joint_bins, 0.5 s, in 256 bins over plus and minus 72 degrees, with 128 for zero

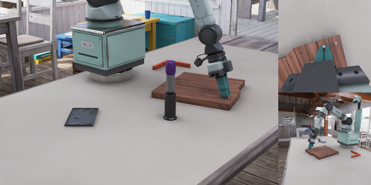R joints -8 59 -2 98 -8 4 7, 565 29 45, 33 1 -94, 13 -99 4, 6. Camera 1287 -1265 583, -62 70 -34, 75 66 -1

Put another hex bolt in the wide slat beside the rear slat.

128 129 128 128 128 128 128 0
